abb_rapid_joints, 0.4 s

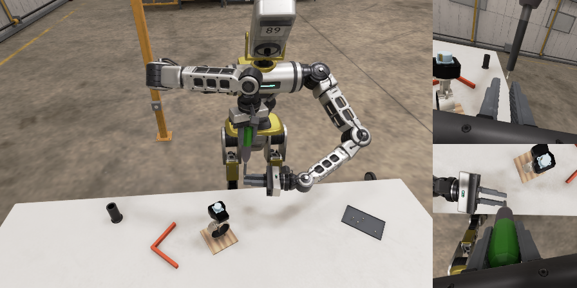R joints 123 35 -98 106 -61 93 56, 379 -109 401, 1 0 -100, 26 -97 0, 30. L joints 53 27 -84 87 -21 39 -107, 383 -100 207, -17 -98 -4, -99 17 0, 16. Torso joints 456. Base. Camera 1019 -227 944, -76 2 -65, 5 100 -3
T_ROB_R: MoveAbsJ [122.8,34.6,-98.2,106.4,-61.3,92.8,55.8], vmax, fine, tool0;
T_ROB_R: g_MoveTo 30.3;
T_ROB_L: MoveAbsJ [53.1,27.4,-83.8,87.3,-21.0,39.2,-106.6], vmax, fine, tool0;
T_ROB_L: g_MoveTo 15.5;
Set_torso [455.7];
Set_base [0.0,0.0,0.0];

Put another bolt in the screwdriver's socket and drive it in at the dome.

T_ROB_R: MoveAbsJ [123.2,34.5,-97.9,106.0,-60.9,93.3,55.7], vmax, fine, tool0;
T_ROB_R: g_MoveTo 0.9;
